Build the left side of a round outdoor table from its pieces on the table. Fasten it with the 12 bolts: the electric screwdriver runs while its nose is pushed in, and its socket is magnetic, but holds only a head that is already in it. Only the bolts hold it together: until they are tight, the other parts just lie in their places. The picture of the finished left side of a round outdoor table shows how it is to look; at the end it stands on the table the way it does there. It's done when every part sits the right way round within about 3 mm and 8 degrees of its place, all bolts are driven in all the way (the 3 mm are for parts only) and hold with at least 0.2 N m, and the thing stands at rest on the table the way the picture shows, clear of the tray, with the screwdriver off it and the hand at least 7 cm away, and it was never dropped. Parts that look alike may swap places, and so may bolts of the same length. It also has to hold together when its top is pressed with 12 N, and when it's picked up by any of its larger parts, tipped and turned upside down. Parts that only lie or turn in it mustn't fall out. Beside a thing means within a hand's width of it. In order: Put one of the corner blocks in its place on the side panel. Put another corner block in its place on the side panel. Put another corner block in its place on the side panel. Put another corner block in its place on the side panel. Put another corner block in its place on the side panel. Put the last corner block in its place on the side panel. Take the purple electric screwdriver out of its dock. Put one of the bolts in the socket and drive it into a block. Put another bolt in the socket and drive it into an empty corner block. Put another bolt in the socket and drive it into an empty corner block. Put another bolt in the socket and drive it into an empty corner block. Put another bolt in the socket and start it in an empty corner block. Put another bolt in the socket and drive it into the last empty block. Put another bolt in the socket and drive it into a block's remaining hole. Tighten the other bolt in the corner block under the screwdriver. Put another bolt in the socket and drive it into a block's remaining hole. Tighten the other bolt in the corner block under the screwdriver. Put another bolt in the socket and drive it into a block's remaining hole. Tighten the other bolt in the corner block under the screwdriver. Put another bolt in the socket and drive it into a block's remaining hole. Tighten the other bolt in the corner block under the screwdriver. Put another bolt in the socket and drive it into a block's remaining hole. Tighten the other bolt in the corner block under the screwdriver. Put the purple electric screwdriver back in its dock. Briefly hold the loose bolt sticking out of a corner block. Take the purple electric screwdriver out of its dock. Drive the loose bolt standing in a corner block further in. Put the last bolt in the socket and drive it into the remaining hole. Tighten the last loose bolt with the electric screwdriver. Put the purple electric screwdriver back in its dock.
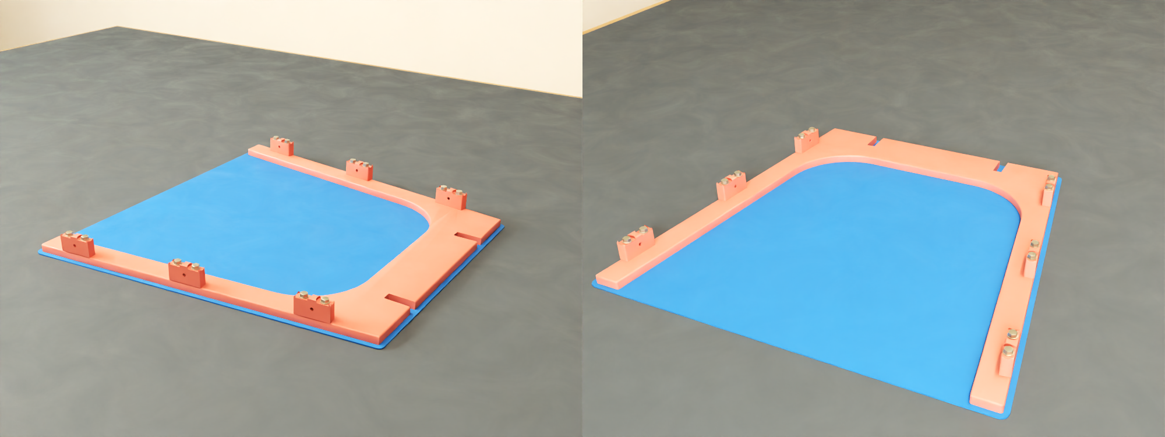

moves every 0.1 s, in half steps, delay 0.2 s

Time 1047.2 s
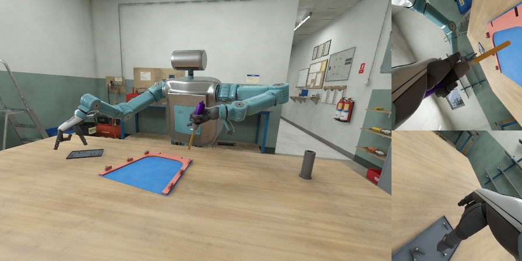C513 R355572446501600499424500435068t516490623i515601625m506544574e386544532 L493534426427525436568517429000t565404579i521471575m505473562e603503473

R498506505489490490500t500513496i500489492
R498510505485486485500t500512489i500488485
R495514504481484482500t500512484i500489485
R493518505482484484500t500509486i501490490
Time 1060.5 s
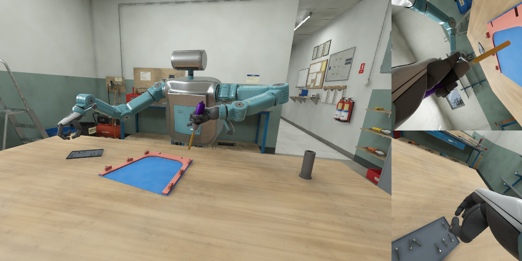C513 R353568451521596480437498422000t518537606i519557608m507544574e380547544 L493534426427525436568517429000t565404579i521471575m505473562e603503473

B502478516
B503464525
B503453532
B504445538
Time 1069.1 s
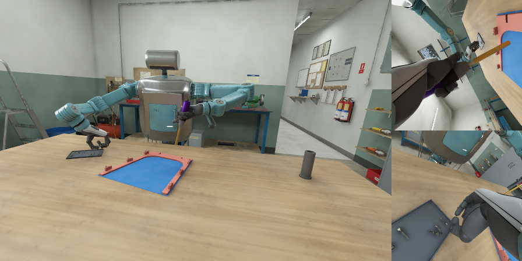C513 R385580456497600508584498555000t518537606i519557608m507544574e359532504 L480534441446525420584517449000t565404579i521471575m505473562e574503515

R500500500
hold
hold
hold
hold
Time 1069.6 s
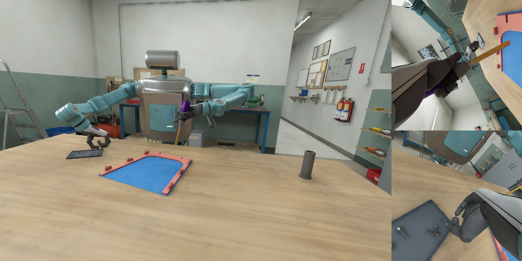C513 R385580456497600509583498555000t518537606i519557608m507544574e359532504 L480534441446525420584517449000t565404579i521471575m505473562e574503515

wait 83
R500494500
R500480500e489486500
R500462500e482472499
R500444500e481460497
R502440499e485458496
R502450499
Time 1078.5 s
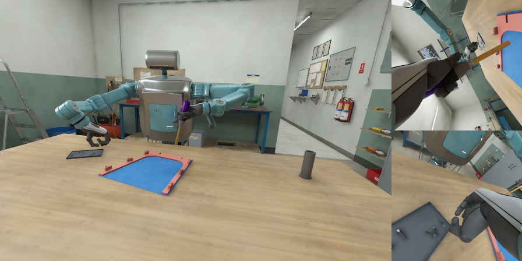C513 R385574456497600508583498555000t518537606i519557608m507544574e356527503 L480534441446525420584517449000t565404579i521471575m505473562e574503515

R500468500e492474497
hold
R498496501
hold
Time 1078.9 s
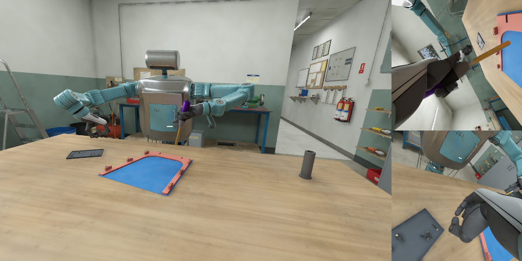C513 R385565456497600508583498555000t518537606i519557608m507544574e355521503 L480534441446525420584517449000t565404579i521471575m505473562e574503515

hold
R500500500
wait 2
R498500501500502504500
R495500502501506508500
R490498502503512512500
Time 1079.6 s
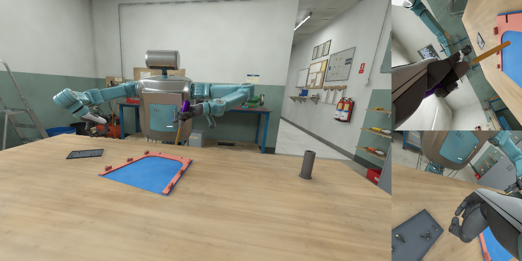C513 R385565456497600509584498555000t518537606i519557608m507544574e354521503 L480534441446525420584517449000t565404579i521471575m505473562e574503515

R486498504505516517500
R483498505507520521500
R480498504507524525500
R478496505507528530500
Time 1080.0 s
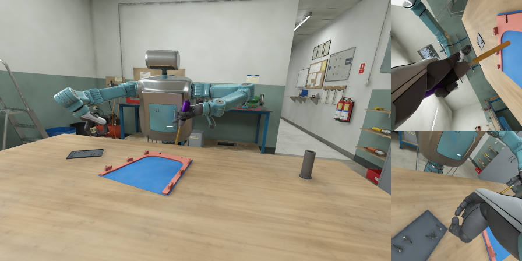C513 R382565456487598512588506547000t518537606i519557608m507544574e353520504 L480534441446525420584517449000t565404579i521471575m505473562e574503515

R477496508506534532500
R475496509505538535500
R474496510504542538500
R472496510503548540500
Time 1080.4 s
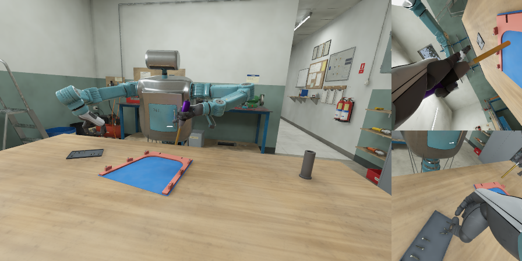C513 R376564458469592522593525526000t518537606i519557608m507544574e350519505 L480534441446525420584517449000t565404579i521471575m505473562e574503515

R472496510500552539500e478482510
R472496510498556540500
R474496510494558542500
R473498508490560542500
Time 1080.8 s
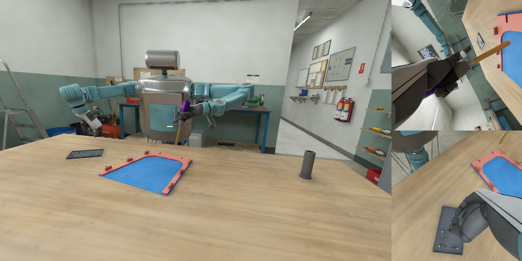C513 R370563461454580538585552494000t518537606i519557608m507544574e346516507 L480534441446525420584517449000t565404579i521471575m505473562e574503515

R473500508487564539500e476482515
R474502510484566538500
R475502509479566536500e477484517
R478504505475566533500
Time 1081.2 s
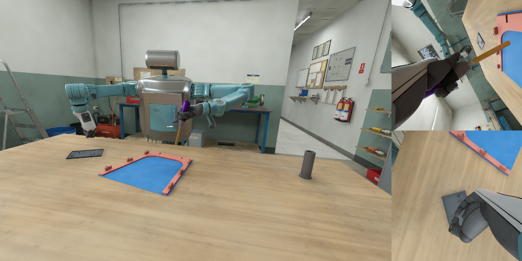C513 R364562463452569554554572456000t518537606i519557608m507544574e341513510 L480534441446525420584517449000t565404579i521471575m505473562e574503515

R477506503472566530500e478484519
R477508503468566527500
R478506501465564524500e477484521
R478506501463562521500
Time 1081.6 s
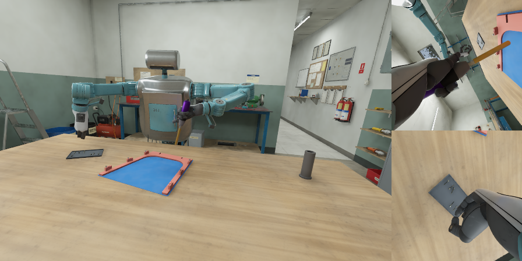C513 R359563465464570562507568427000t518537606i519557608m507544574e336510514 L480534441446525420584517449000t565404579i521471575m505473562e574503515

R478506499462560517500e480486520
R480508500463556514500
R482504499461552511500e482486519
R484504498462550508500
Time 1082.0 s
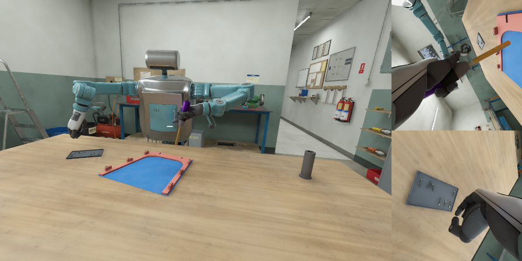C513 R355565465480582553462544419000t518537606i519557608m507544574e332507519 L480534441446525420584517449000t565404579i521471575m505473562e574503515

R486502498460546504500e485488520
R487502499461542502500
R487500499465540500500e487490519
R489502500467536499500 L500500500
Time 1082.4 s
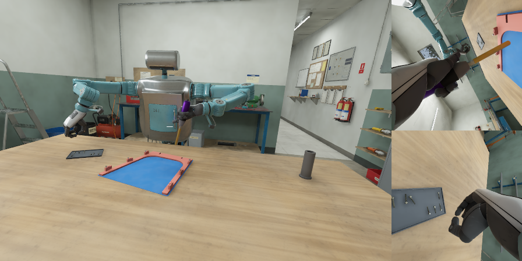C513 R352566463491594533432518429000t518537606i519557608m507544574e328505523 L480533441446525419584517449000t565404579i521471575m505473562e574503515

R491498500469532499500e489492516
R494498501472528497500
R494498501476524495500e492494512
R496500502479520496500
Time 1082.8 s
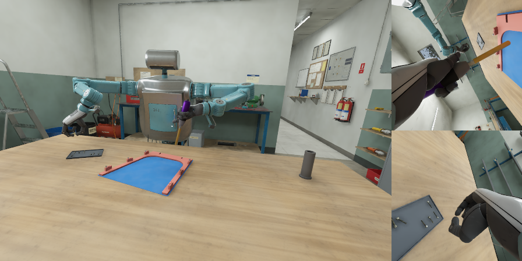C513 R350566462497599511416504446000t518537606i519557608m507544574e326504527 L480533441446525420584517449000t565404579i521471575m505473562e574502515

R496498502481516497500e493494510
R496498502486512498500
R498498501489510496500
hold
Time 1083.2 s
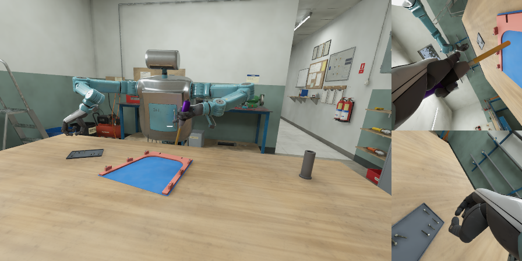C513 R349566462500600495409498458000t518537606i519557608m507544574e324503529 L480534441446525420584517449000t565404579i521471575m505473562e574503515

R500500500497502499500
hold
hold
hold
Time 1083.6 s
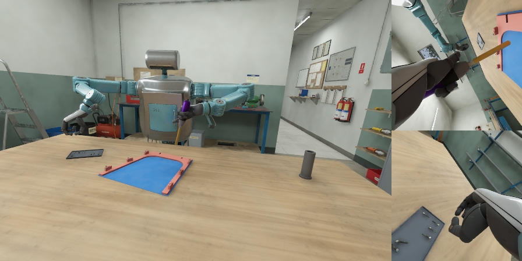C513 R349566462502600491408498461000t518537606i519557608m507544574e324504529 L480533441446525420584517449000t565404579i521471575m505473562e574503515

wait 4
R500508500
R500522500
R500542500
R501558502e506518489
R501556502
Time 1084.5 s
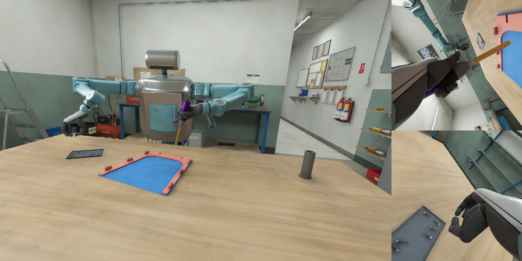C513 R349569462502600491408498461000t518537606i519557608m507544574e324506529 L480533441446525420584517449000t565404579i521471575m505473562e574503515

R500540500500500500500
R498522501
hold
hold
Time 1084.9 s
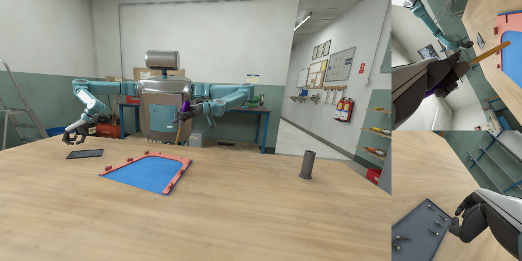C513 R349580462502600492408498461000t518537606i519557608m507544574e325509527 L480533441446525420584517449000t565404579i521471575m505473562e574503515

hold
hold
hold
R500500500
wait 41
R500496500
R500476500
R502452499
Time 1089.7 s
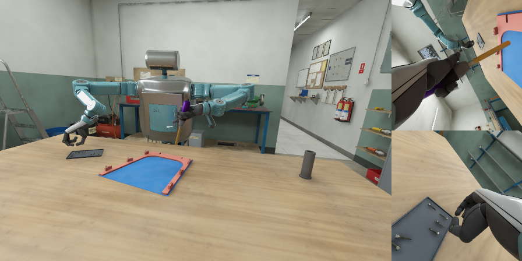C513 R349580462502600492408498461000t518537606i519557608m507544574e325509527 L480533441446525420584517449000t565404579i521471575m505473562e574503515

R501442502
R499446503
R498468501
R502488499
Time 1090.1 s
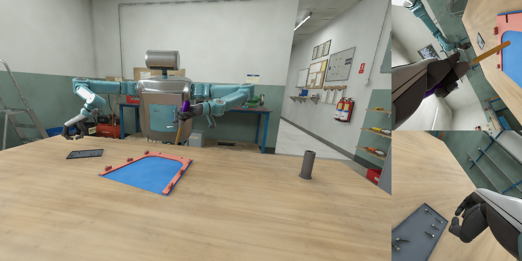C513 R349569462502600491408498461000t518537606i519557608m507544574e324505529 L480533441446525420584517449000t565404579i521471575m505473562e574503515

hold
R500500500
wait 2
B500499500
B500490500
B500474500
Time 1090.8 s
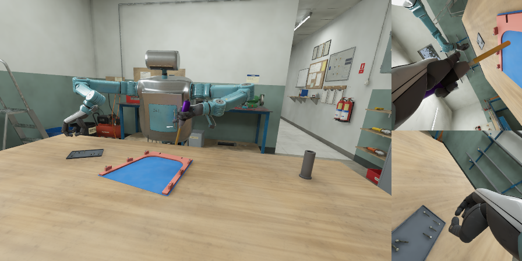C513 R349567462502600492408498461000t518537606i519557608m507544574e324505529 L480533441446525420584517449000t565404579i521471575m505473562e574503515

R496502500500500500500 B500460500
B500451500
B500450500
B500455500
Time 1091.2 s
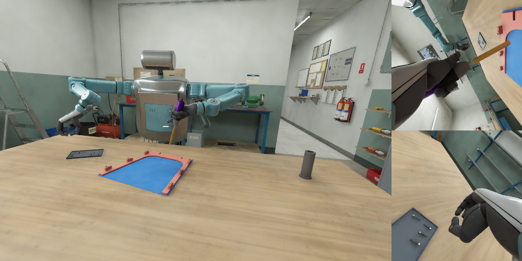C513 R337568464501600492408498461000t518537606i519557608m507544574e308505532 L467533443446525420584517448000t565404579i521471575m505473562e558503517

B500467500
B500483500
R504498500
hold
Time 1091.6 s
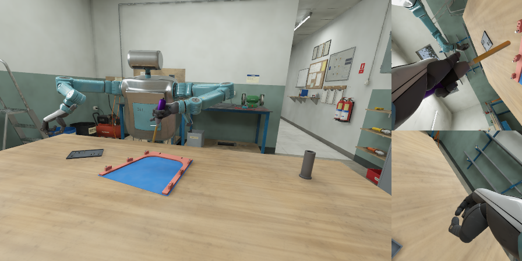C513 R318568467502600492408498461000t518537606i519557608m507544574e293505534 L449533446446525419584516449000t565404579i521471575m505473562e543503520

hold
hold
hold
hold
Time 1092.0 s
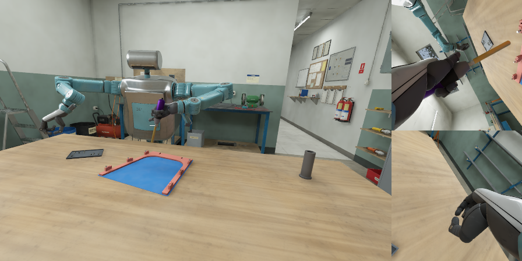C513 R319568467501600492408498461000t518537606i519557608m507544574e294505534 L450533446446525419584517449000t565404579i521471575m505473562e544503520

hold
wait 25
R500500500500498500500
R502500499500494500500
R506502499499488498500
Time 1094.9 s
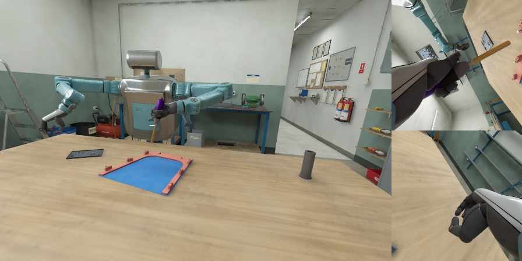C513 R319568467501600492408498461000t518537606i519557608m507544574e294505534 L449533446446525420584517449000t565404579i521471575m505473562e544503520

R510502498501482497500
R512504497501474497500
R514504496501468497500
R515504495500464496500
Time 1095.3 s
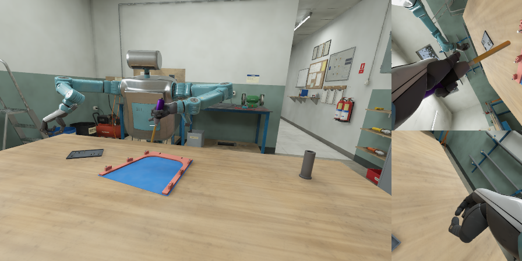C513 R321568467504600493414499449000t518537606i519557608m507544574e292505536 L450533446446525420584517449000t565404579i521471575m505473562e544503520

R517504495500462496500
R517506495500462496500
R517504495502464495500
R515504495502464495500e493496514
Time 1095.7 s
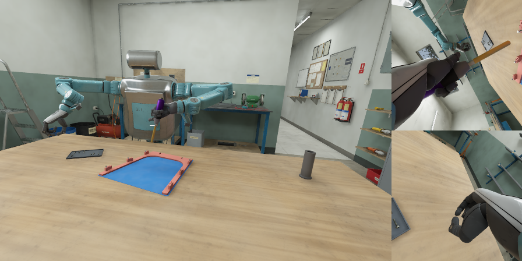C513 R325569465508600495431502427000t518537606i519557608m507544574e290506540 L449533446446525420584517449000t565404579i521471575m505473562e544503520

R515506495500462496500
R516506493500462496500
R516506493500464496500
R516506493501464497500
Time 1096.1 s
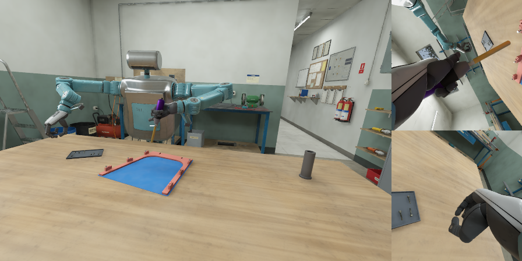C513 R329570464512599499454505411000t518537606i519557608m507544574e289506543 L449533446446525420584517449000t565404579i521471575m505473562e544503520

R517506495501462497500
R519506494502462495500
R517506495502464495500e501496497
R517504495500464496500
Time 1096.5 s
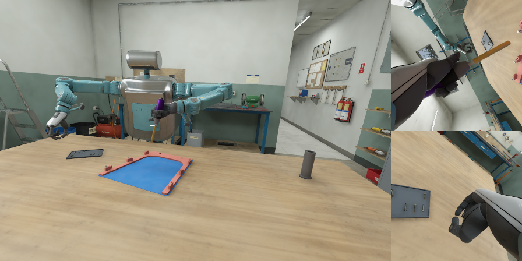C513 R333572463514599504481507402000t518537606i519557608m507544574e288506544 L449533446446525420584517449000t565404579i521471575m505473562e544503520

R519504494500462496500
R518504492500462496500
R518506492500462496500
R519504494503462497500
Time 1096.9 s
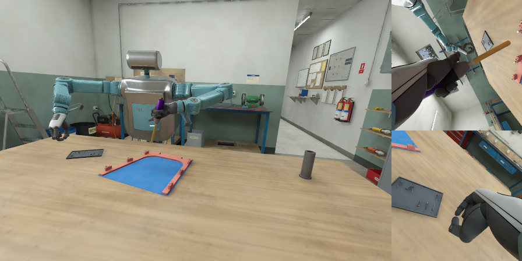C513 R337573462516598509509508401000t518537606i519557608m507544574e289506542 L449533446446525420584517449000t565404579i521471575m505473562e544503520

R517500495503464497500
R517500495500464496500
R517502495500462496500
R519502494501462497500
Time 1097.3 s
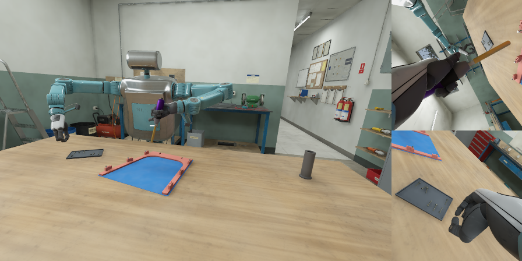C513 R341573460516598514535508407000t518537606i519557608m507544574e291508538 L450533446446525419584517449000t565404579i521471575m505473562e544503520

R519500494501462497500e518508472
R519500494500462496500
R517500495500462496500
R517504495503462497500
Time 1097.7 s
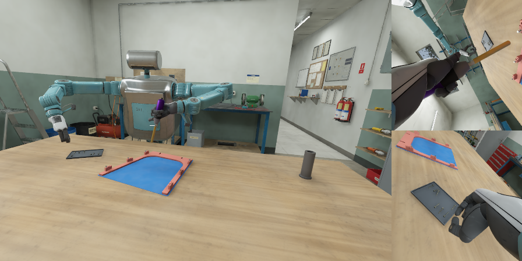C513 R345573459514597519560507421000t518537606i519557608m507544574e295510532 L450533446446525419584517449000t565404579i521471575m505473562e544503520

R516500493501462497500
R517500495501462497500
R519502494500464496500
R519504494500464496500
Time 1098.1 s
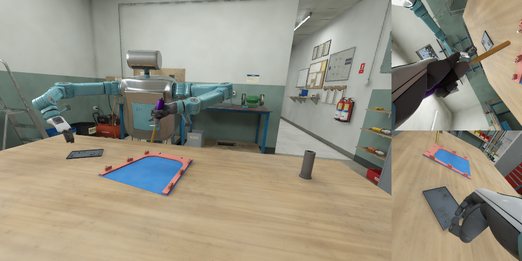C513 R348573458510597524581506441000t518537606i519557608m507544574e300514525 L449533446446525419584517449000t565404579i521471575m505473562e544503520

R517506495501462497500
R520506496503462497500e545506458
R520508496503462497500
R519510494501464497500
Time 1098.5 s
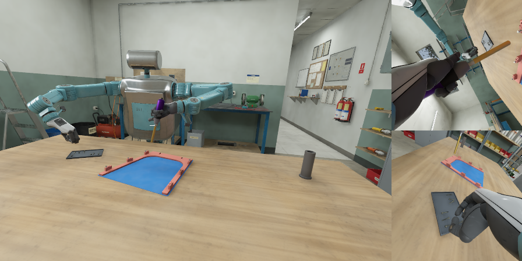C513 R352575457507596527594503466000t518537606i519557608m507544574e309517517 L449533446446525419584516449000t565404579i521471575m505473562e544503520

R519512494501464497500
R520512496501462497500
R519514494501462497500
R516514493501464497500
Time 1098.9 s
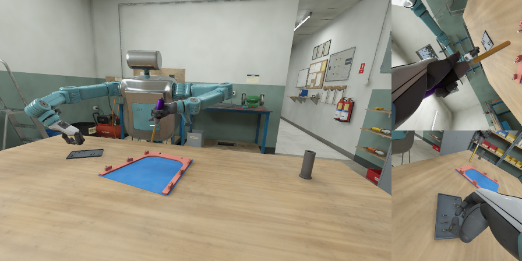C513 R356577456501596529600501493000t518537606i519557608m507544574e321519509 L449533446446525419584516449000t565404579i521471575m505473562e544503520

R515512495501470497500
R514510498499476498500e595506473
R509506500500484500500
hold
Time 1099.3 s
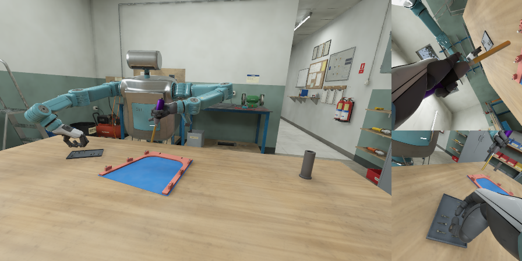C513 R359580455498596529599498516000t518537606i519557608m507544574e340521502 L449534446446525419584517449000t565404579i521471575m505473562e544503520

hold
hold
hold
hold
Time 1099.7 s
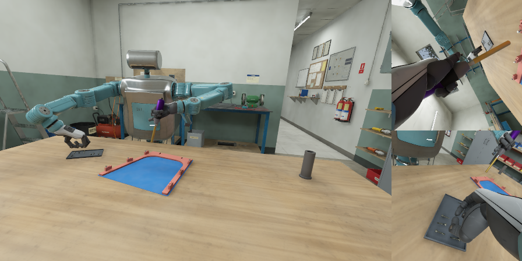C513 R360580455496596529598498519000t518537606i519557608m507544574e345522501 L449533446446525420584517449000t565404579i521471575m505473562e544503520

R500500500
hold
hold
hold
hold
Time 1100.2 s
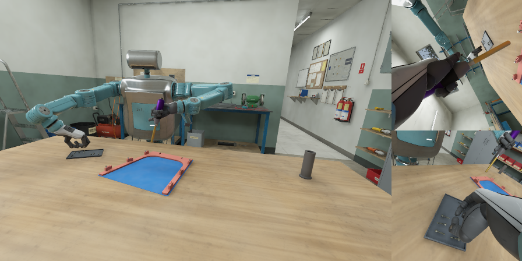C513 R360580455496596529598498519000t518537606i519557608m507544574e346521501 L449533446446525420584517449000t565404579i521471575m505473562e544503520

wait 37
Ri500499501
Rt500504495i499498508
Rt501505489i499493514
Rt503507480i498495515
Rt503504480i499493508
Rt502502488i500494502
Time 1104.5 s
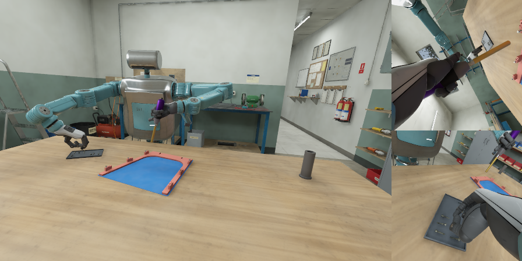C513 R360580455496596529598498519000t519542595i517554623m507544574e346522501 L449533446446525420584517449000t565404579i521471575m505473562e544503520

Rt501501493
Rt500500496
Rt500500497
hold
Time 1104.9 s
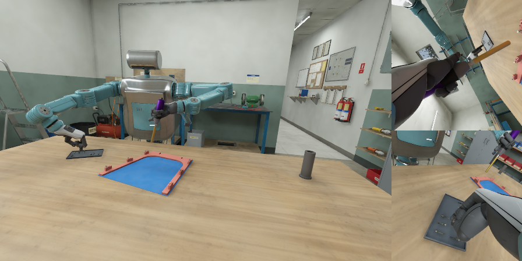C513 R360580455496596529598498519000t521544582i517548625m507544574e346521501 L449533446446525420584517449000t565404579i521471575m505473562e544503520

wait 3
R497492499498500501500e463494505
R497480503496502500500
R494466511490506498500
R495458518484510498500
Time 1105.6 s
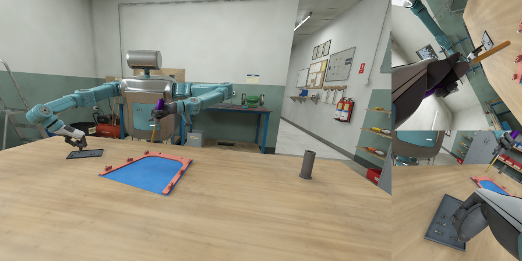C513 R360579455496596528598499519000t521544580i517548625m507544574e337520502 L450534446446525420584517449000t565404579i521471575m505473562e544503520

R493464523478516499500
R492476526474518496500e394478562
R492494526474518496500
R493512523479516496500
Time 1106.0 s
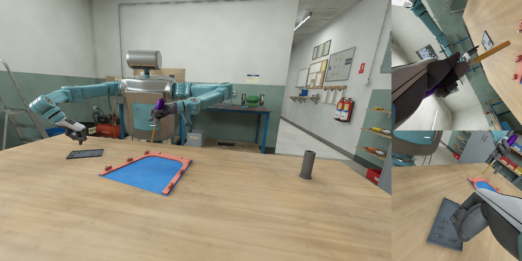C513 R358572458497599516599501510000t521544580i517548625m507544574e313515513 L450533446446525420584517449000t565404579i521471575m505473562e544503520

R495524518483510497500
R497532512490506498500
R498532505496504500500
R498528501
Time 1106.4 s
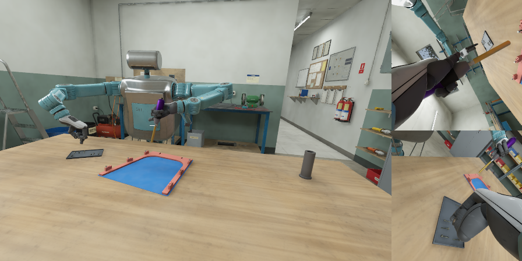C513 R357575462500600501600500501000t521544580i517548625m507544574e304517522 L449533446446525420584517449000t565404579i521471575m505473562e544503520

R498522501
R500514500
R500506500
hold
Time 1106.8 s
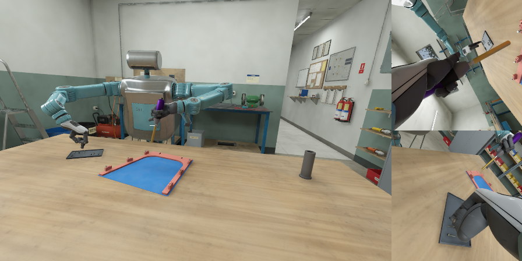C513 R357580463500600500600500499000t521544580i517548625m507544574e304519522 L449533446446525420584517449000t565404579i521471575m505473562e544503520

hold
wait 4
R500504500
R500506500
R500506500
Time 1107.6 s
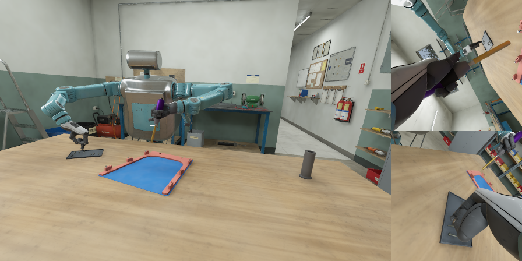C513 R357581463500600500600500499000t521544580i517548625m507544574e304519522 L449533446446525420584517449000t565404579i521471575m505473562e544503520

R502506499
R502506499
R500506500
R500506500
